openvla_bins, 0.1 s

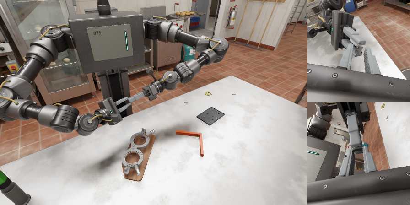R -126 -2 757, 62 -42 66, 41 89 19, 20. L -105 -13 762, -89 45 -11, -19 -13 97, 25. Base. Camera 642, -2 -81 -59

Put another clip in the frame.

128 128 128 128 128 128 33 128 128 128 128 128 128 51 128 128 128
